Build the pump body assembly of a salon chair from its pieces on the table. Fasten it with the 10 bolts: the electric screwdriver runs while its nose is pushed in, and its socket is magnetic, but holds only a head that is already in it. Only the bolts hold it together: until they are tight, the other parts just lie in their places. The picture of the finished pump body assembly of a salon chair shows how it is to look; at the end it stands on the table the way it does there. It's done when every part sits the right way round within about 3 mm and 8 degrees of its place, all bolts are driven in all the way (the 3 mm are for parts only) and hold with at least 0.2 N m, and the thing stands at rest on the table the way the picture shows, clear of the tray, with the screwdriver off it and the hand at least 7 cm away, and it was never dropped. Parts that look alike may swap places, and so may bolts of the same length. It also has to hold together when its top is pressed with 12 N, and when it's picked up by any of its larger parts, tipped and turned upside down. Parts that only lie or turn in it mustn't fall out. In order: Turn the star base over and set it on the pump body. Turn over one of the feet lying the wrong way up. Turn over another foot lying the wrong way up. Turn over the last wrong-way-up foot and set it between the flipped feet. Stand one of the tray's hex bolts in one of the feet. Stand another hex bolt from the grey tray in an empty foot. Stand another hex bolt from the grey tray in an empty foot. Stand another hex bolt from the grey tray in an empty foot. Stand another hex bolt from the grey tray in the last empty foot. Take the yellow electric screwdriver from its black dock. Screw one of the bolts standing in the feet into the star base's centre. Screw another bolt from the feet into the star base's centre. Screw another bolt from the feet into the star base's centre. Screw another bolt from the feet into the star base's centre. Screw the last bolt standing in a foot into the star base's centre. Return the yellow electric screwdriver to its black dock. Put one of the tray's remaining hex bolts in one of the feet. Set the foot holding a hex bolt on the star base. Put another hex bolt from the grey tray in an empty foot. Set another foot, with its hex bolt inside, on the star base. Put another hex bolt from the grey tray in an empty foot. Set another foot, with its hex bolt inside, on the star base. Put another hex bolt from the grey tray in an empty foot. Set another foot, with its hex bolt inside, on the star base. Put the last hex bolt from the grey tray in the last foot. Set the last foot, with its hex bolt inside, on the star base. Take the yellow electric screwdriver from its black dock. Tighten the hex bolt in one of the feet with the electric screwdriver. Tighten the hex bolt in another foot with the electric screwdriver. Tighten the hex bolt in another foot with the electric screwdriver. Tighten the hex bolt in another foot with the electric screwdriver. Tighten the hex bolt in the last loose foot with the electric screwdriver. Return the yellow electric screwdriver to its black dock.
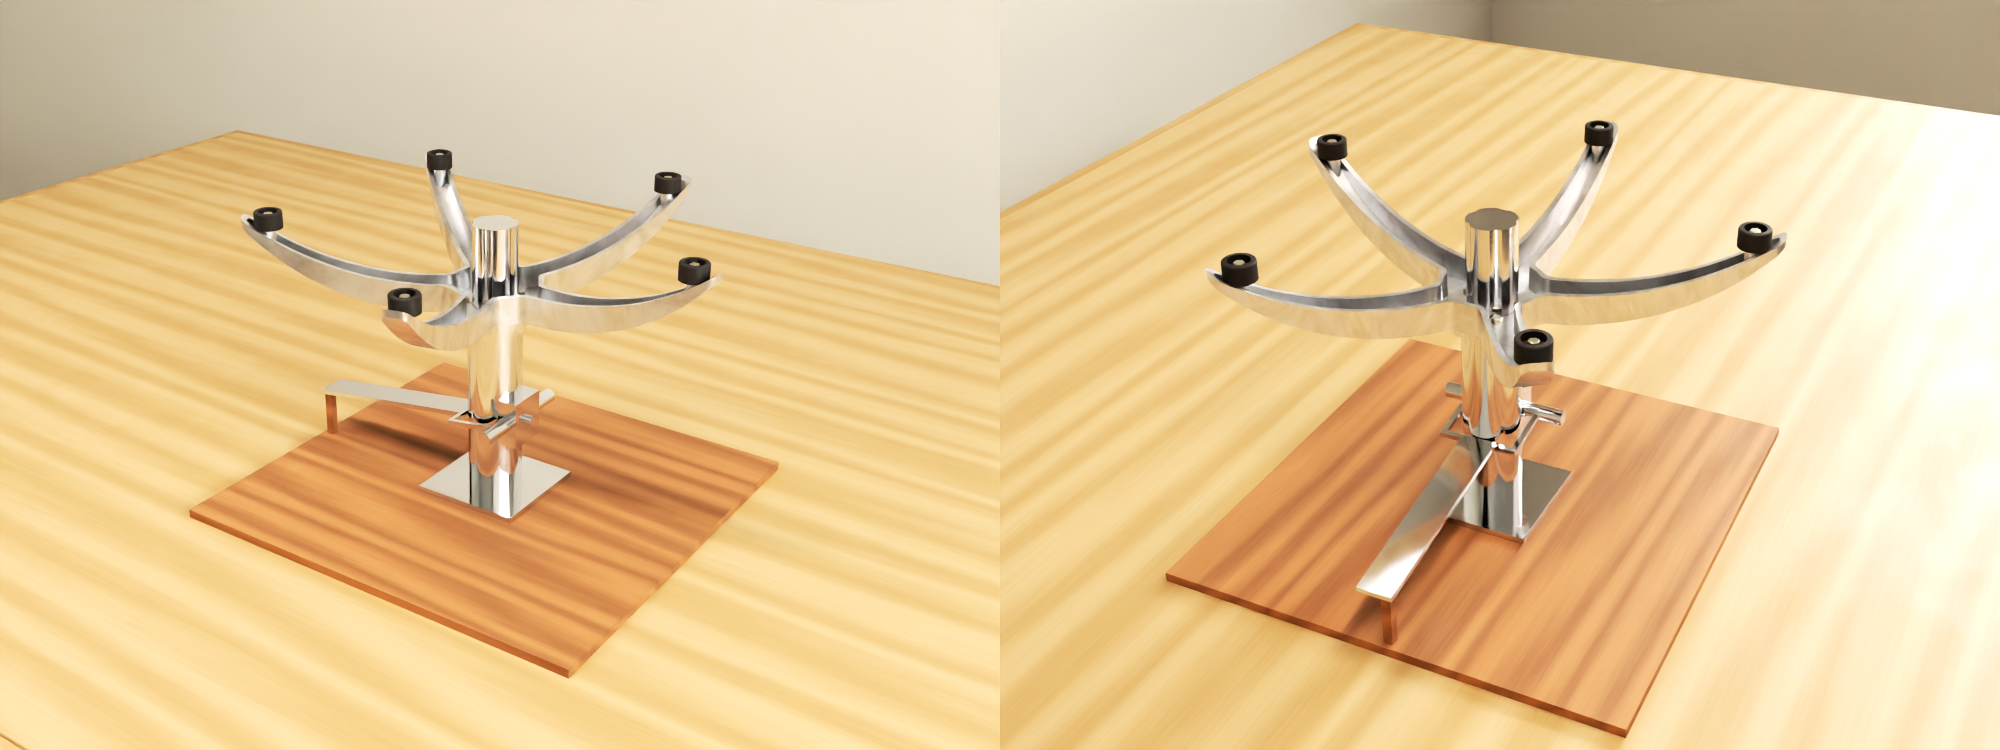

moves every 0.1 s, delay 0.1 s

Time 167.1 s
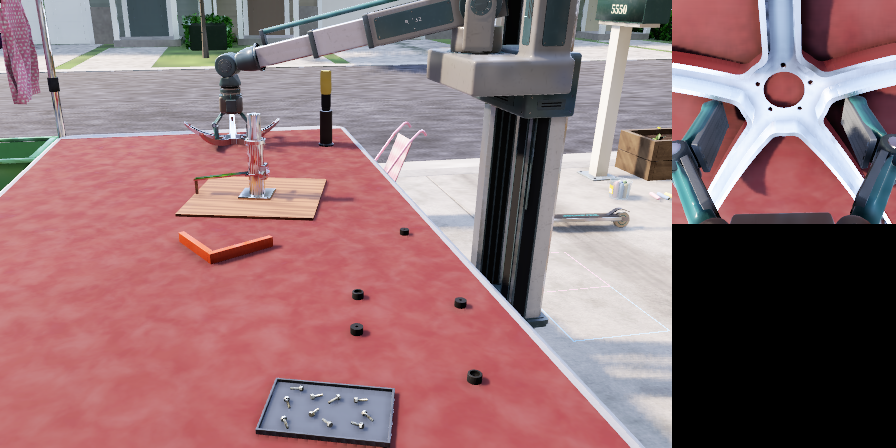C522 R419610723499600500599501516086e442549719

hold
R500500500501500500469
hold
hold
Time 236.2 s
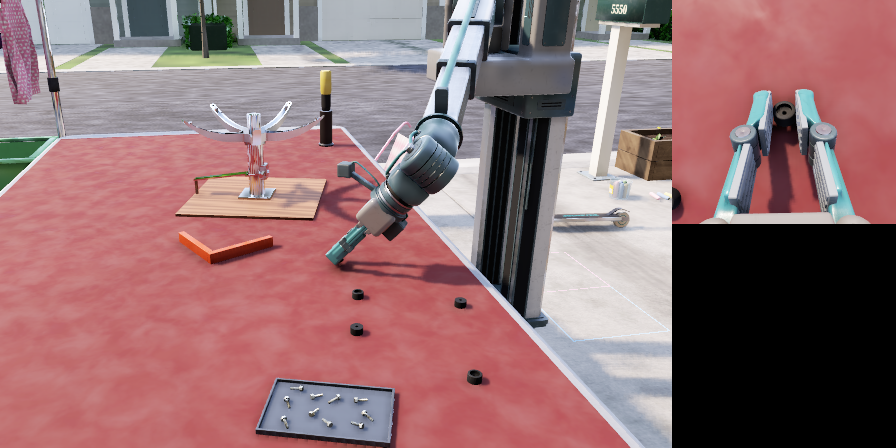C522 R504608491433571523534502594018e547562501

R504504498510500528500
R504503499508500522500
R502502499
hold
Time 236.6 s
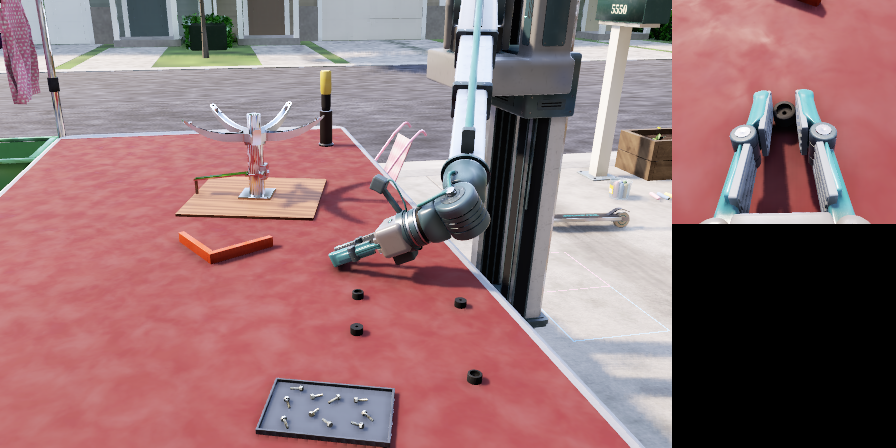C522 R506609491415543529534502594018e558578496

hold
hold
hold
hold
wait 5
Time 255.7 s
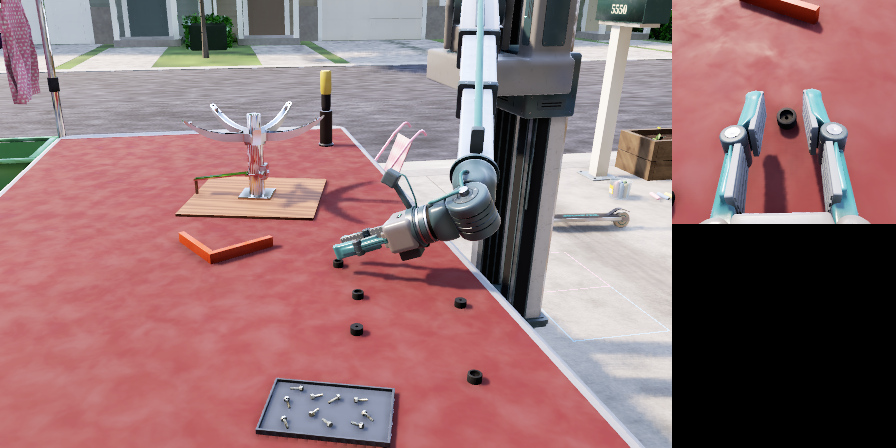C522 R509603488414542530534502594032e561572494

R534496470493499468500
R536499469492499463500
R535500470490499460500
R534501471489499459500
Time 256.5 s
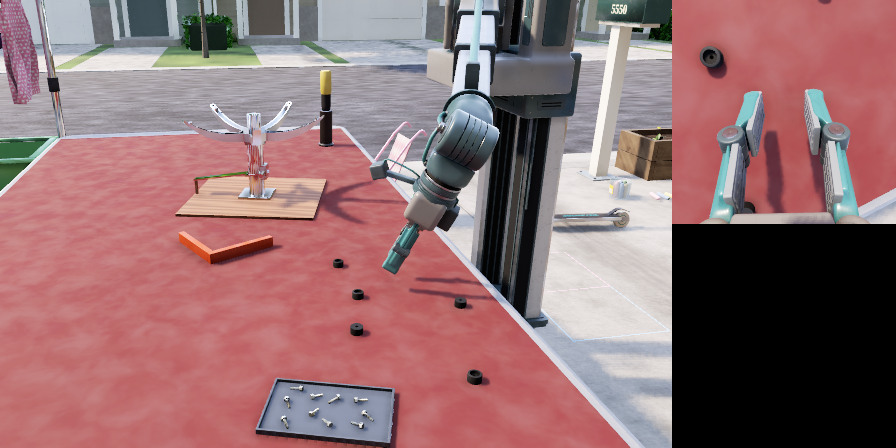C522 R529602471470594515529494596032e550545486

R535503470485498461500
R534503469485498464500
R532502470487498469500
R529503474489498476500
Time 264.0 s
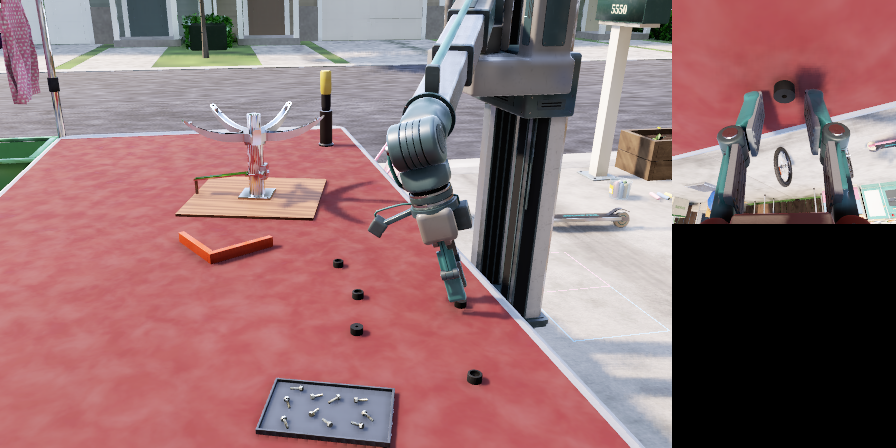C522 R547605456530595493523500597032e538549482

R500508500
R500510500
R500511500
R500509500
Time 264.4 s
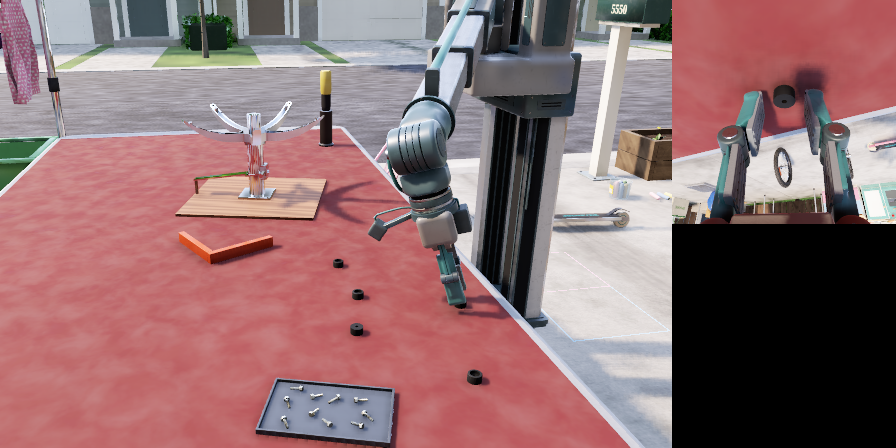C522 R547608456530595493523500597032e538551482

R500508500
hold
R500504500
R500503500500500500482
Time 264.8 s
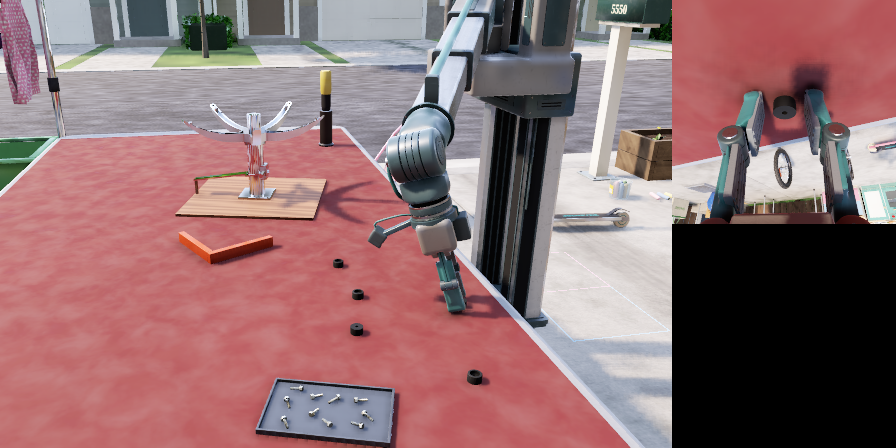C522 R547610456530595493523500597032e538553482

hold
hold
hold
hold
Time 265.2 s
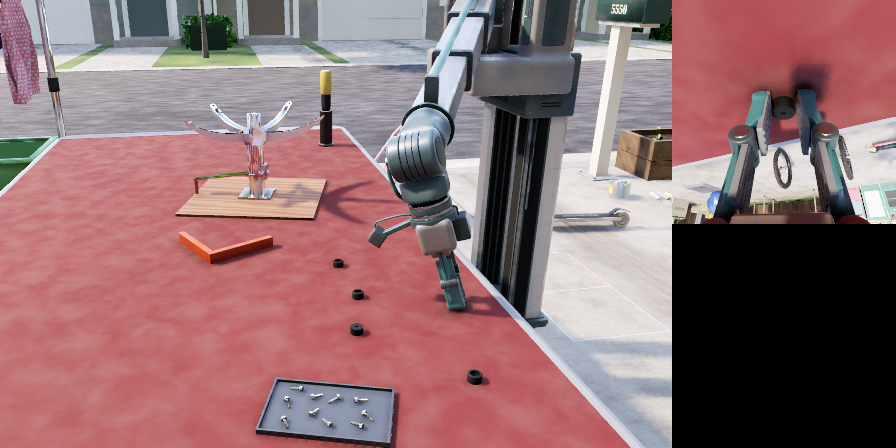C522 R547610456530595493523500597018e538553482

hold
R500503499499500500495
hold
hold
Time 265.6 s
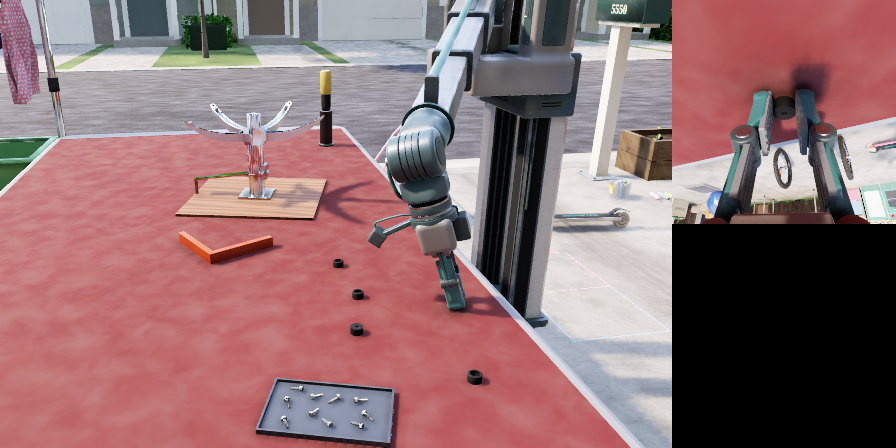C522 R547610456530595493523500597018e538553482

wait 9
R498499499500500501500
R495491500500500503500
R486484503503500509500
R474480507506501517500
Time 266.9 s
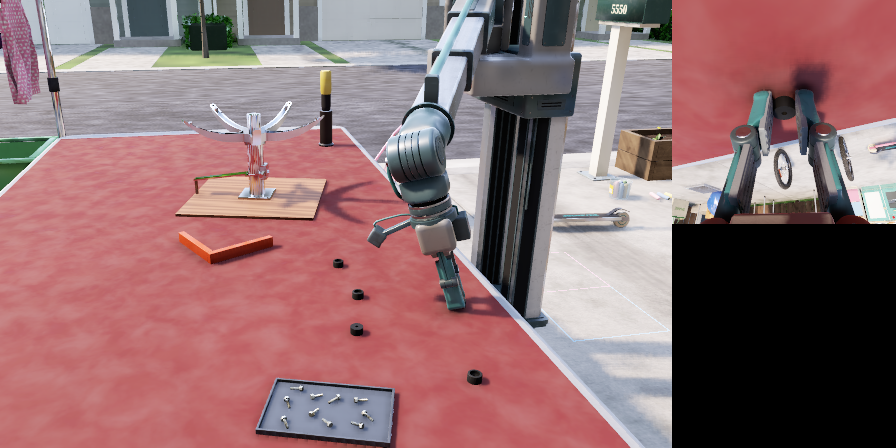C522 R547610456529595493523500597018e538552482

R462482511510502527500
R455486512513503534500
R453490513514503539500
R454492512515503541500
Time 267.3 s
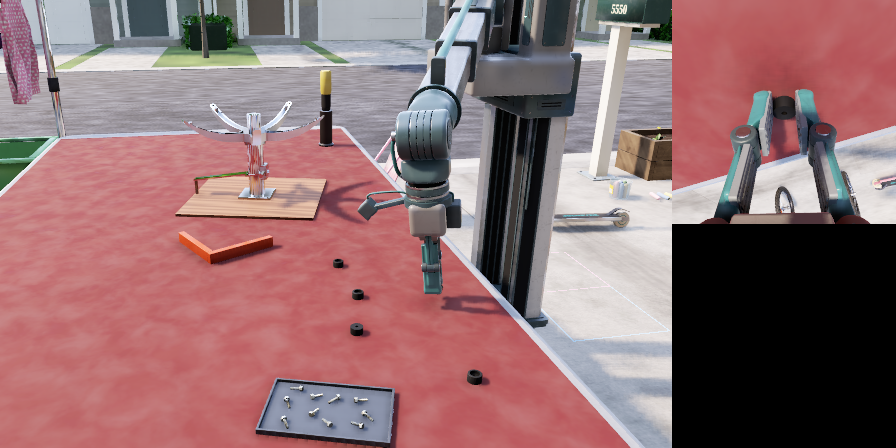C522 R535603459501600503525497597017e542544480

R455494512514502543500
R456496512514502543500
R457498512513502544500
R458499512512502543500
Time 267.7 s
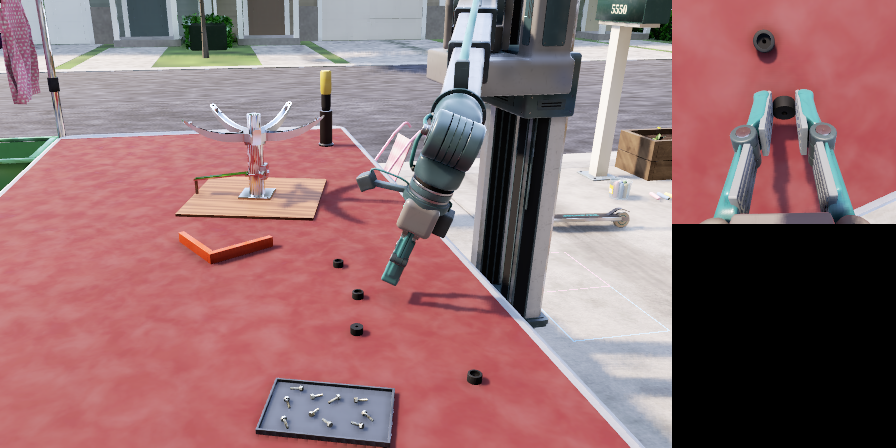C522 R523602462463591516529495596017e549547477

R458500512510502542500
R459503512509501540500
R460505511508501536500
R464510510507501529500
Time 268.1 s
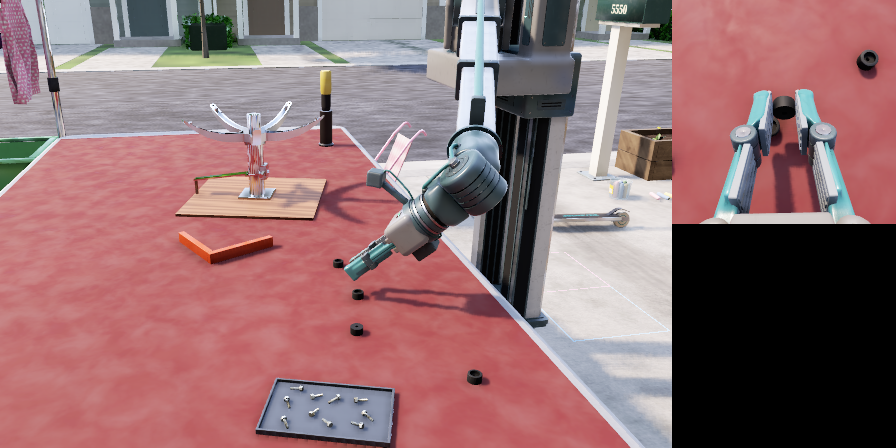C522 R510602466427564526533499595017e555562474

R470514508506500522500
R481517506504500513500
R490516504
hold
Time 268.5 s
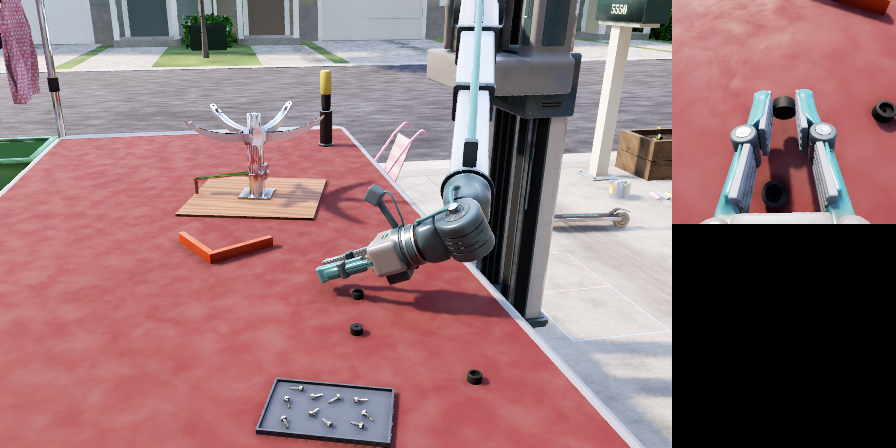C522 R500606468413540530533502594017e553577474

hold
hold
hold
hold
hold
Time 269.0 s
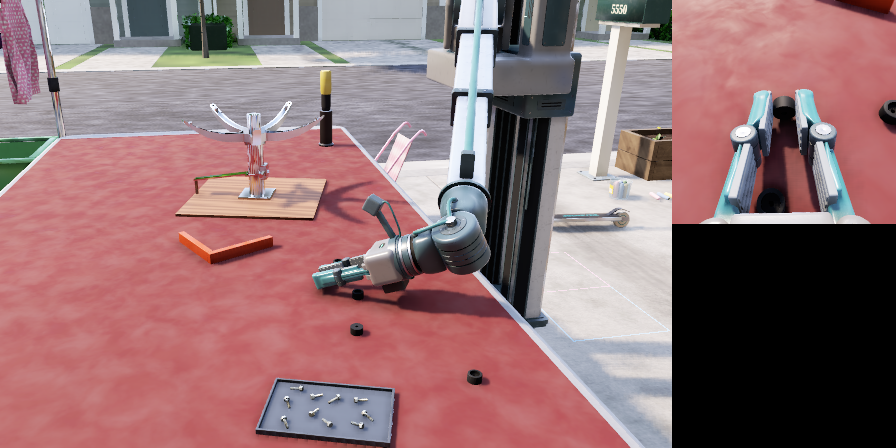C522 R499609469412538530533502594017e553581475

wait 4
R500501500
hold
R500502500
R500503500
R500503500
R500503500
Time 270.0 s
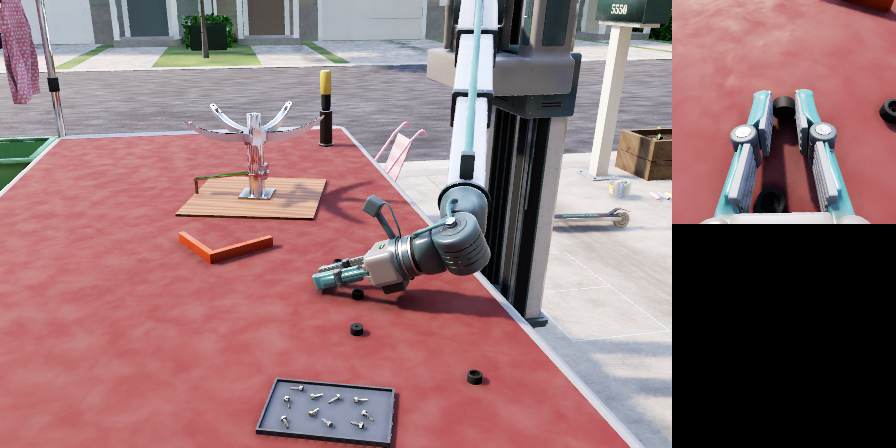C522 R499610469412538530533502594017e553581475

R500503500
R500503500
R500503500
R500500500
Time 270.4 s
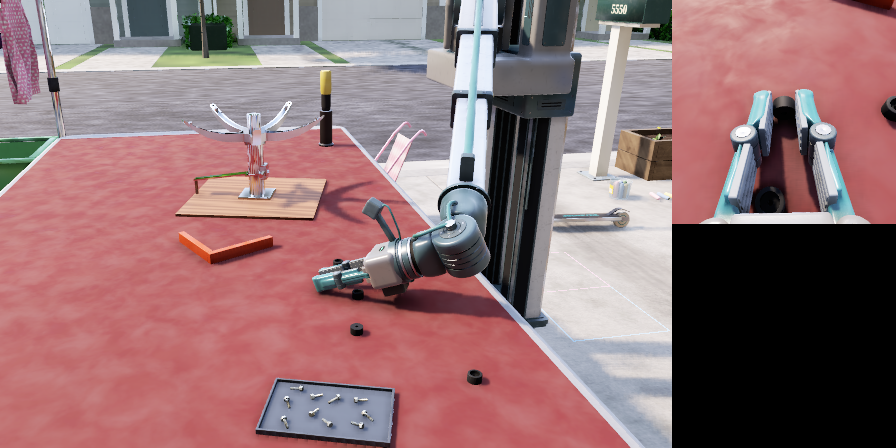C522 R499610469412538530533502594017e553582475

hold
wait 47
R500500500500500500514
R500500500500500500507
hold
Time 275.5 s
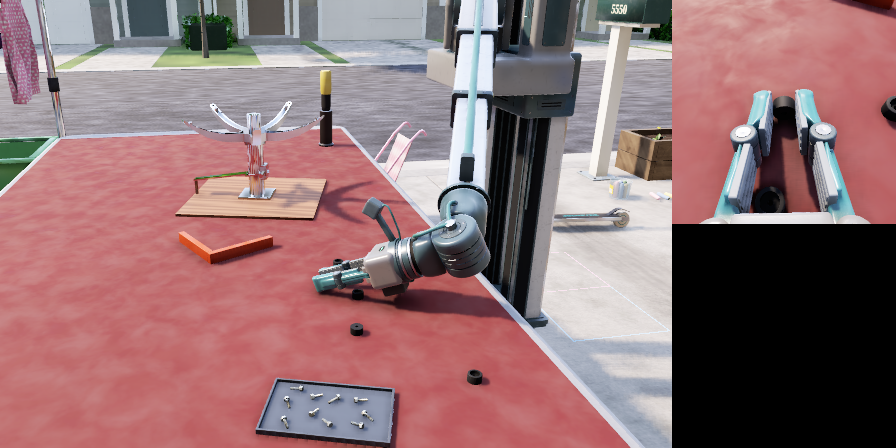C522 R499610469412538530533502594017e553582475

hold
hold
R500499500498500495500
R499498500496500489500
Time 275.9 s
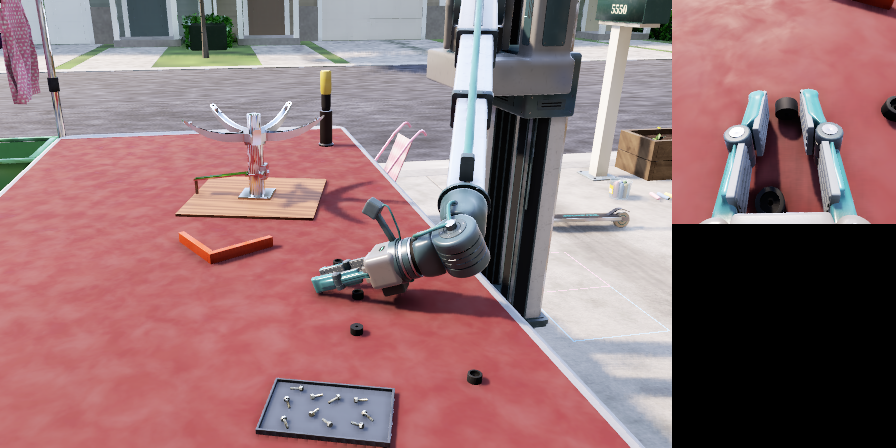C522 R499610469412538530533502594025e553582475

R498497501493501481500
R497496502491500475500
R495496502489500470500
R495497502487500467500
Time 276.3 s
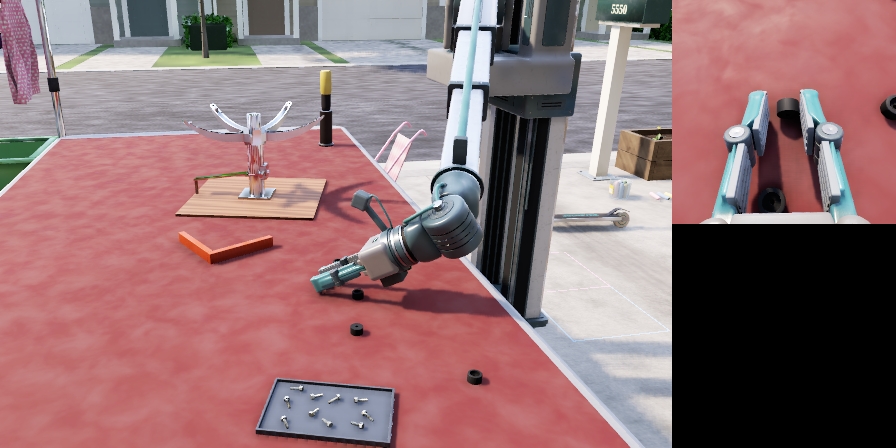C522 R498609469422557527534502594025e546569477

R495497502486500464500
R494498502486500462500
R494499502485500461500
R493501501485500460500
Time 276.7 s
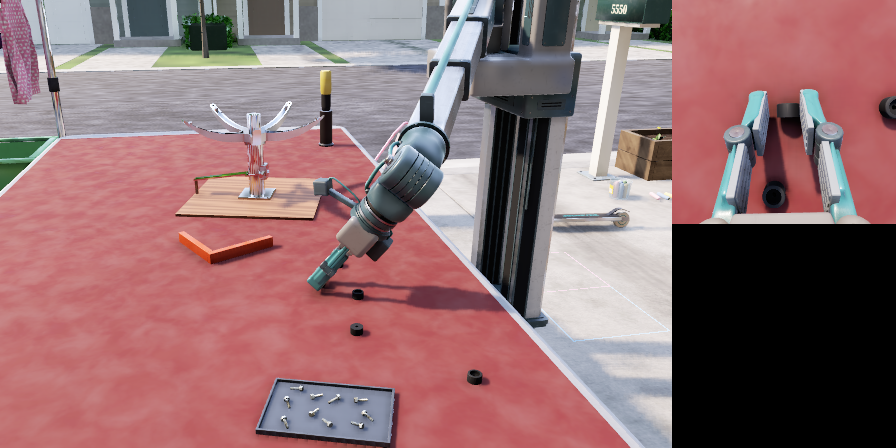C522 R497608470446582519534501594025e534558482

R493502501485500461500
R494503501486500462500
R495504501487500464500
R495504501488500466500
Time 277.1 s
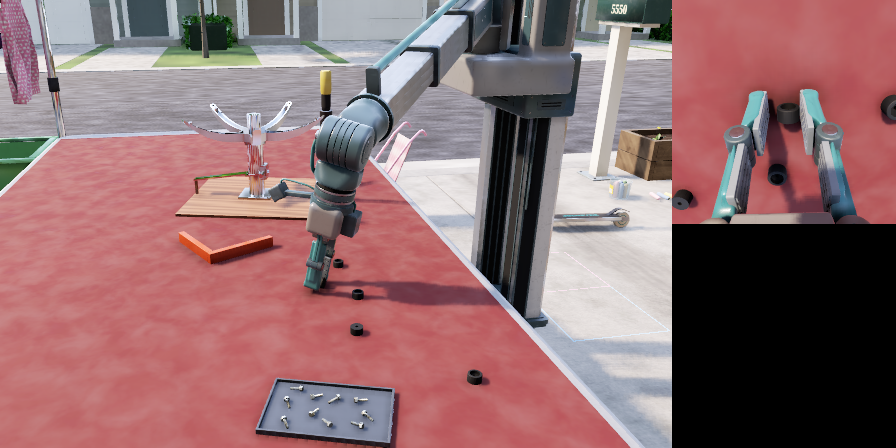C522 R494609471485599505535501594025e512550490

R496504501489500470500
R496504501490500474500
R498503501493500482500
R499502501496500489489
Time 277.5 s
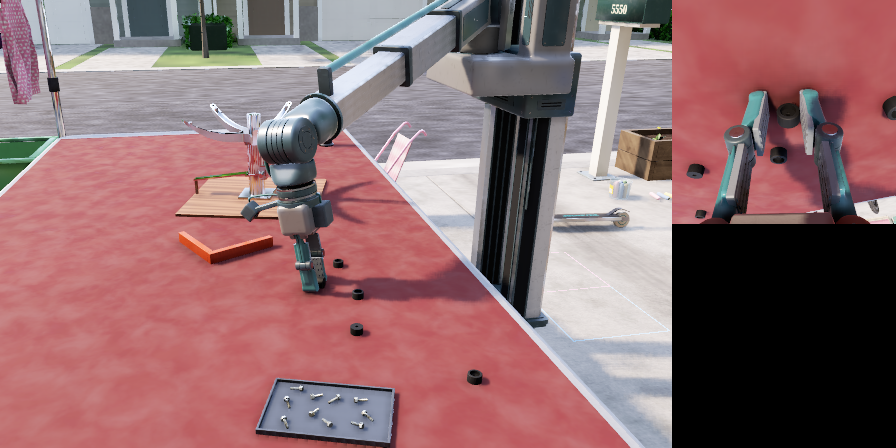C522 R492610471522597492535500594025e490552497

hold
hold
R500503500
hold
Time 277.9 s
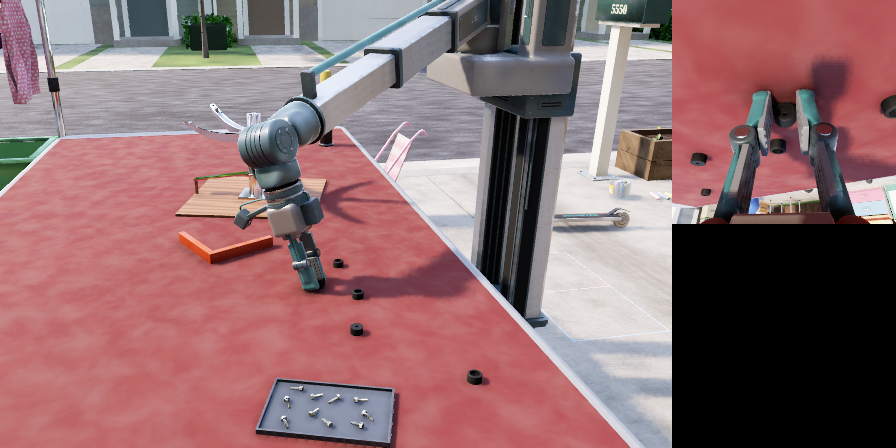C522 R491610472529595489535500594018e487553498

hold
R500503499500500501495
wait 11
R500502499
R500501499
R500499499501500504500
R501498499503500510500
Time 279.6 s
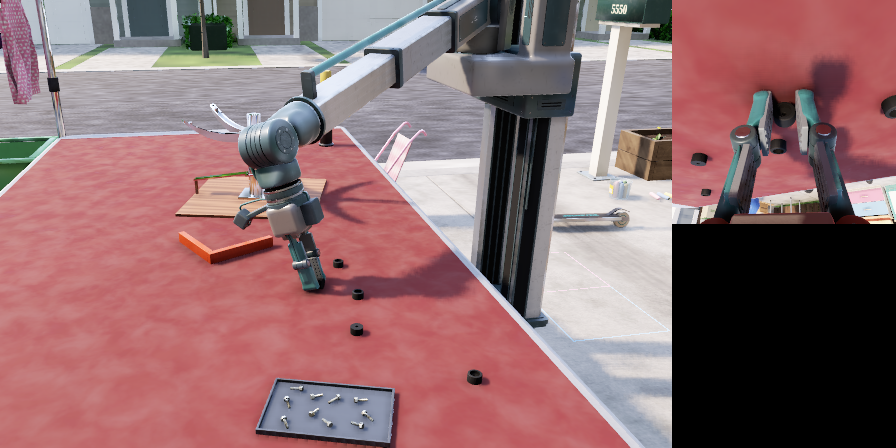C522 R491610472529595489535500594018e488553498

R502496500506500518500
R503495500509500524500
R503495500511500529500
R503495498512500533500
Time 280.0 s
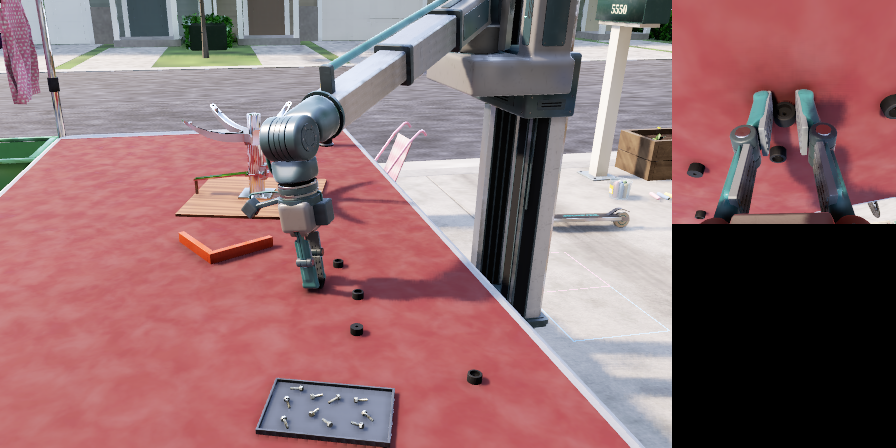C522 R493609471507600497535501594018e500549494

R504495498513500536500
R505495498514500538500
R505496498515500539500
R506497498515500540500
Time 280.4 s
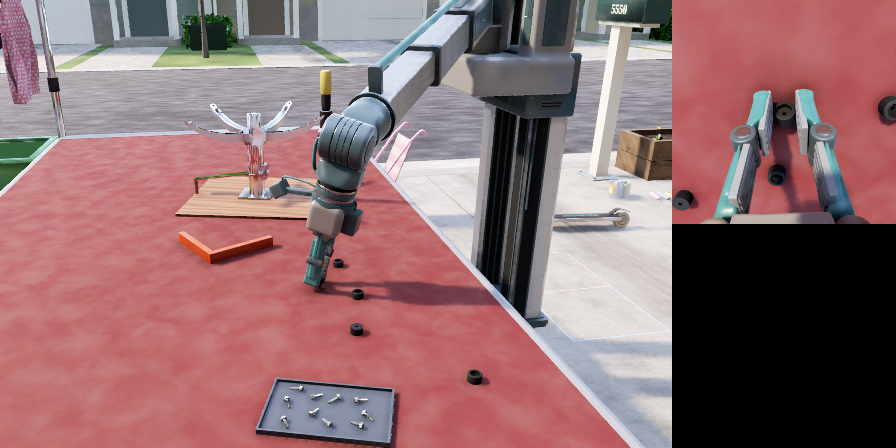C522 R494607471468594511535501594018e521551487

R506499498514500540500
R506501497514500539500
R505503497513500538500
R504504497513500535500
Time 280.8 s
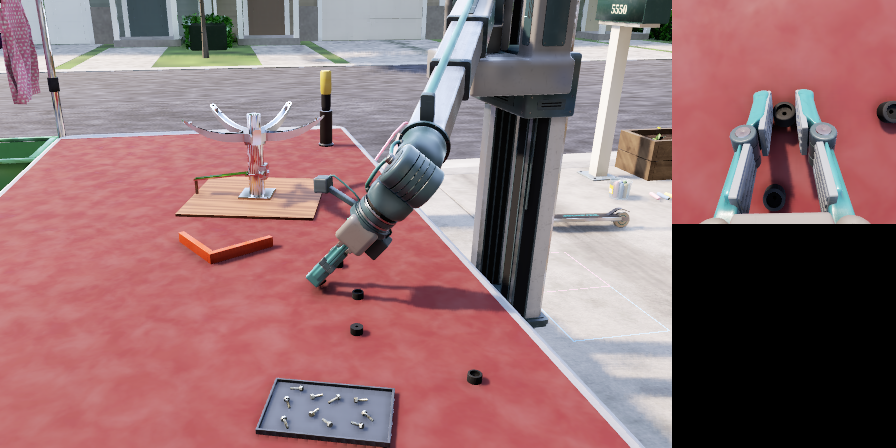C522 R496607470436574522534502594018e536559481

R504504498512500532500
R504504499510500527500
R504503499507500521500
hold
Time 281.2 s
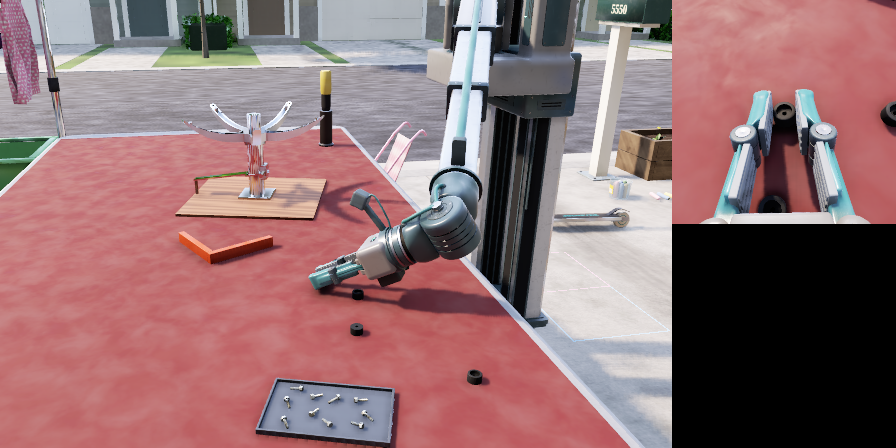C522 R498609469416545529534502594018e549576476

R501501499502500506500
hold
hold
R500500500
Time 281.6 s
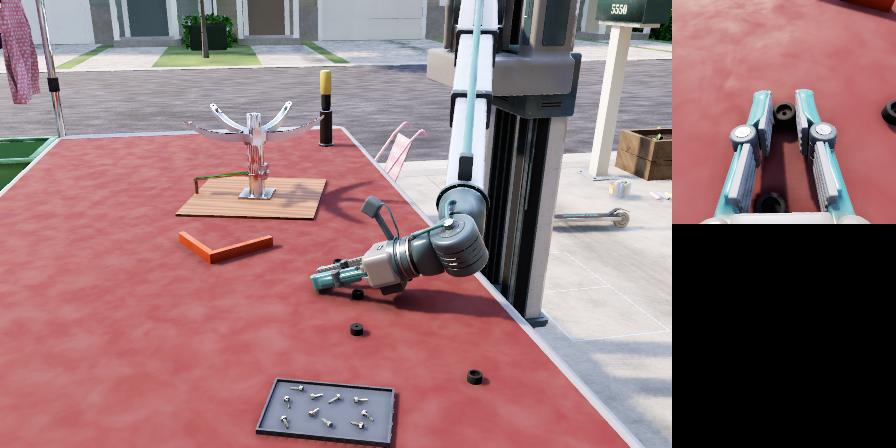C522 R499610469412537530533502594018e552582475

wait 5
R500501500
R500502500
R500503500
R500503500
R500503500
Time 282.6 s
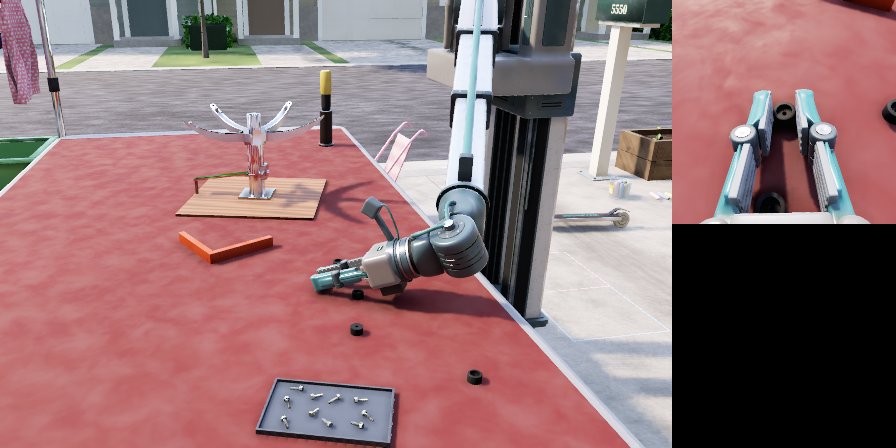C522 R498610469412537530533502594018e552582475

R500503500
R500500500
hold
hold
hold
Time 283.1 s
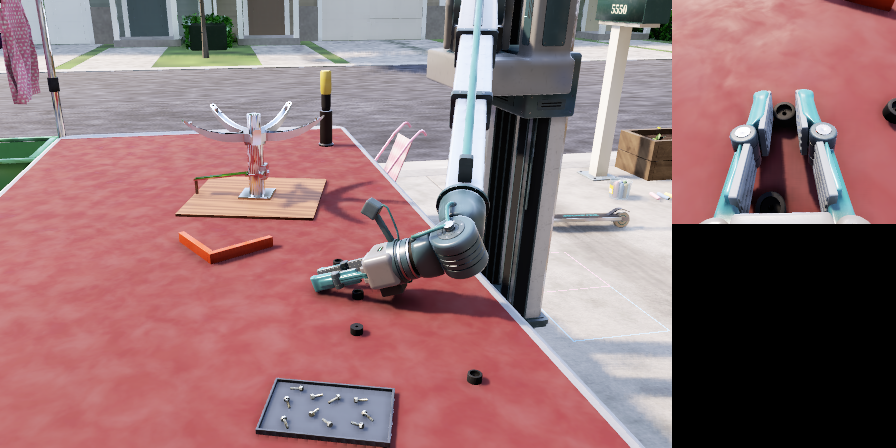C522 R498610469412537530533502594018e552582475

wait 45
R500500500500500500515
R500500500500500500509
hold
hold
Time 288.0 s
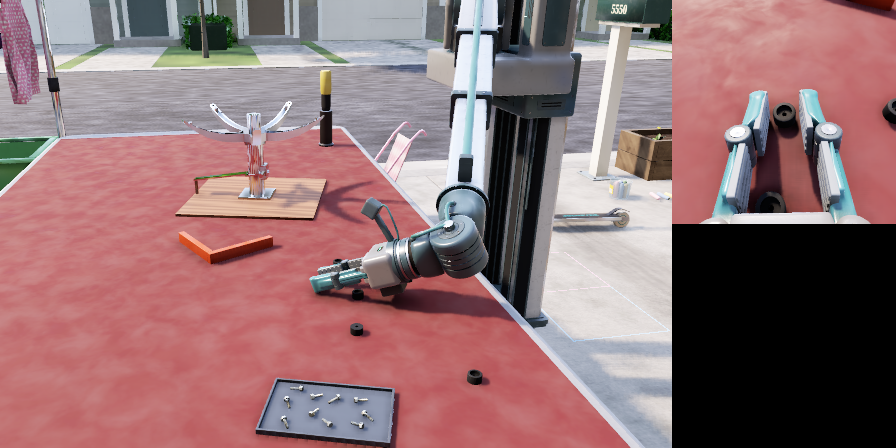C522 R498610469412537530533502594027e552582475

hold
R500497500
R501493500
R503488499
R504486499
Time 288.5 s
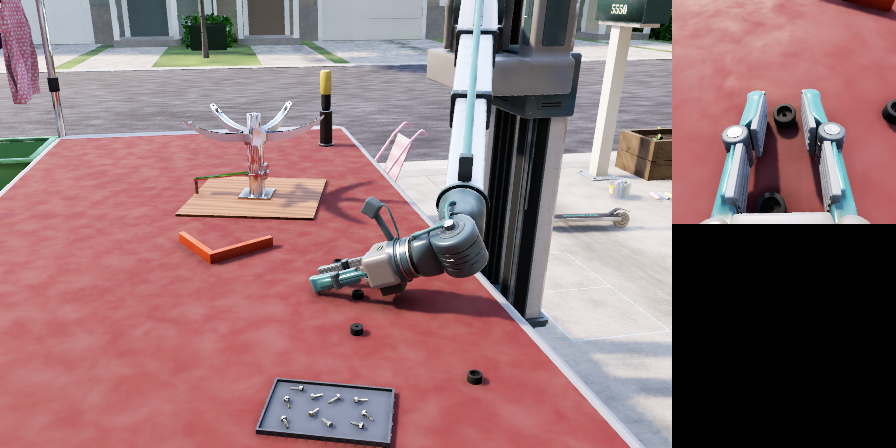C522 R499609469412537530533502594027e552581475

hold
R502494500
hold
hold
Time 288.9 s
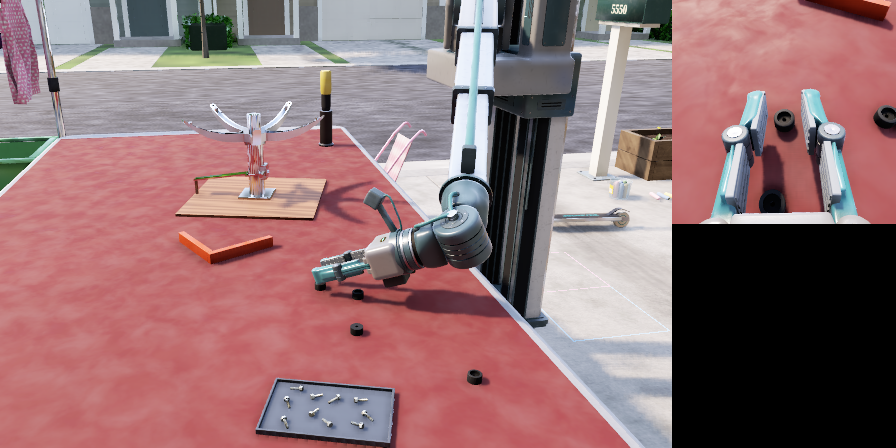C522 R500606469412537530533502594027e553578475

hold
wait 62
R500496499498501496500
R500492499494503489500
R500490500489506481500
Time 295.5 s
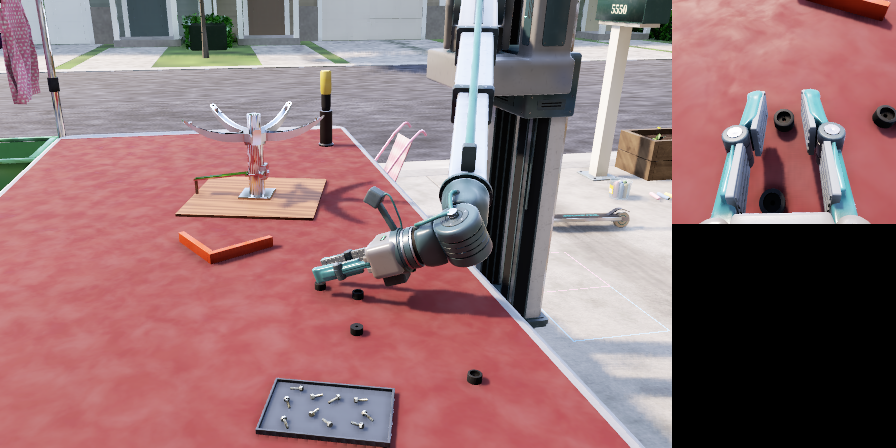C522 R500606469413539530534502594027e553578475

R501493501485508474500
R502496501483510469500
R502497500481511467500
R503497499480511466500
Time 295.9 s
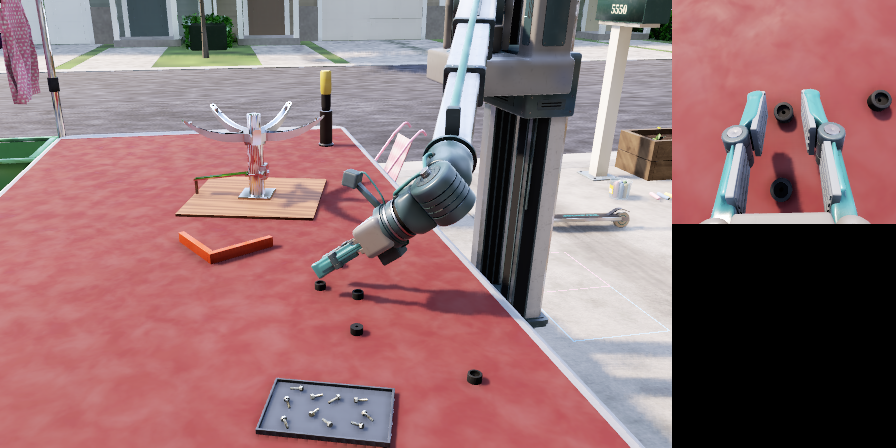C522 R500603469430566529543506590027e546563475

R503497499480512466500
R504496498479512467500
R503496498479512467500
R503494498479512467500
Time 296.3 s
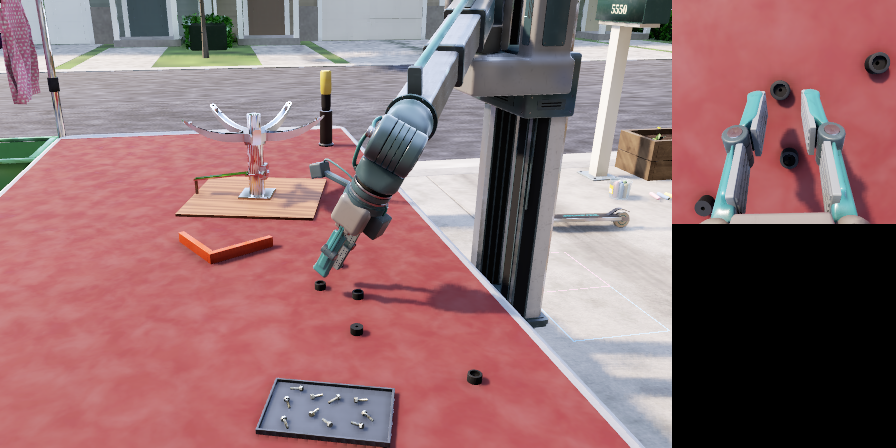C522 R500602469463591519557506582027e530549480

R502493499480513468500
R502494499484510474500
hold
hold
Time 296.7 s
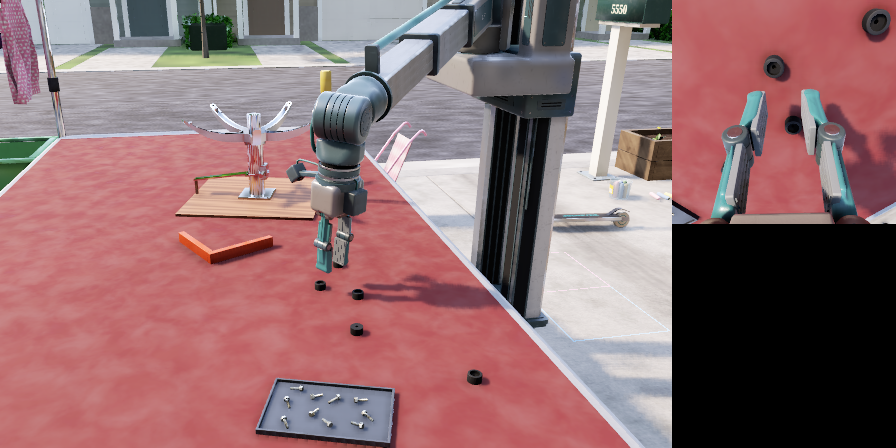C522 R501600469497600501568501573027e512541490

hold
hold
hold
hold
hold
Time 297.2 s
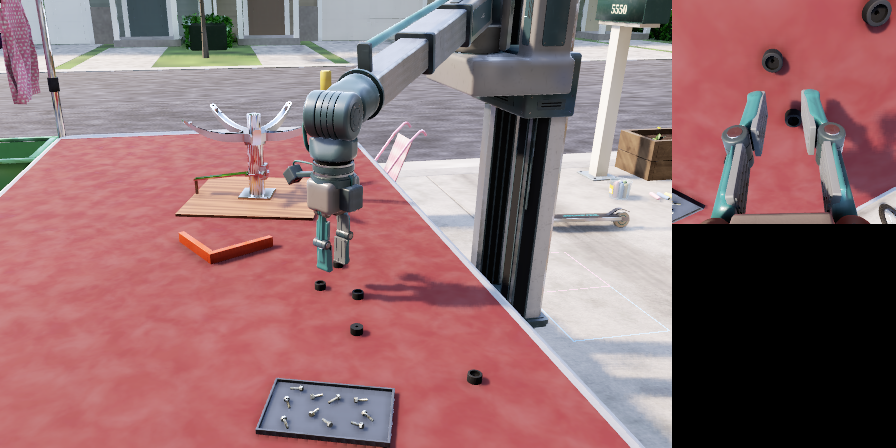C522 R501600469499600500569500573027e511541490

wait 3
B500502500
B501507500
B501515500
B500525500
B500534500
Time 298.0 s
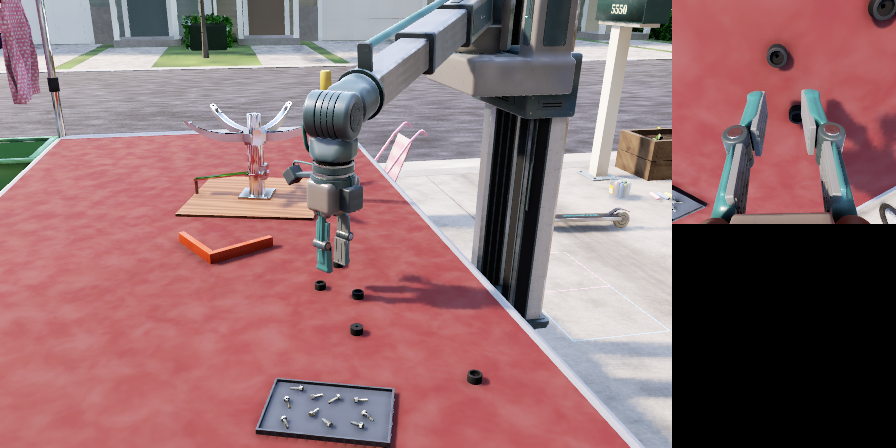C522 R501599466499600500569501573027e511541488

B501542500
B501549500
B500556500
B500561501
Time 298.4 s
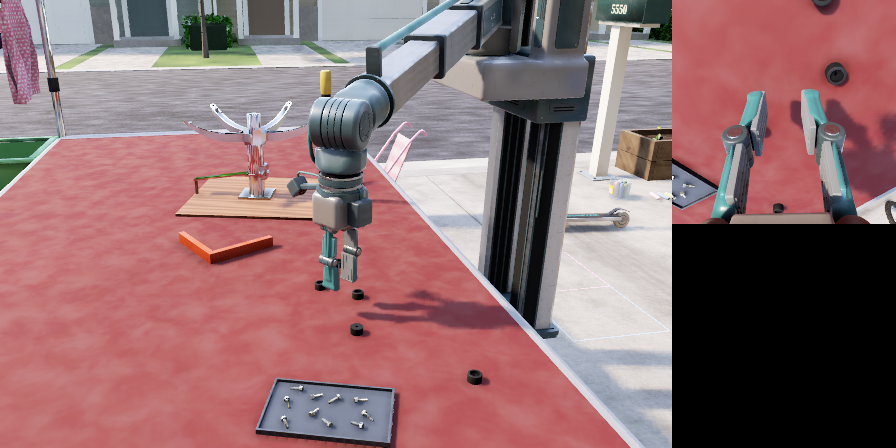C522 R504600447499600500569501573027e515541466

B501566501
B501569500
B501572500
B501573500
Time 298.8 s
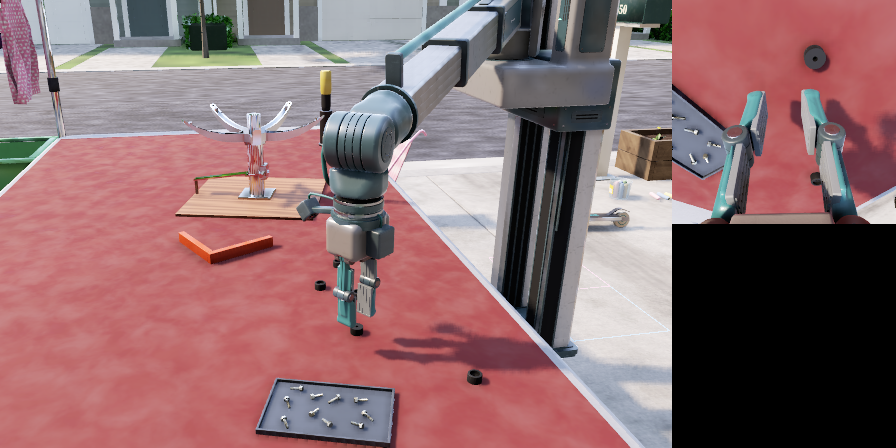C522 R510600420499600500568500573027e521541438

B501574501
B501573500
B501570500
B501567500
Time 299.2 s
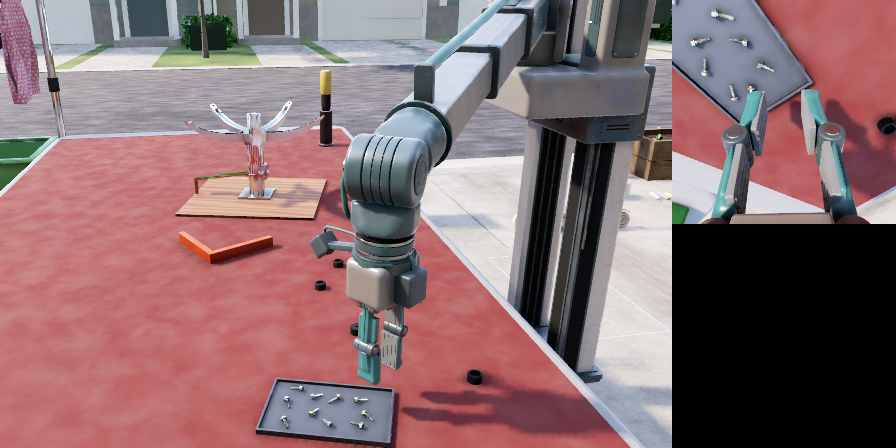C522 R515600393499600500568500573027e525541415

B501563501
B501558500
B501551500
B501544500
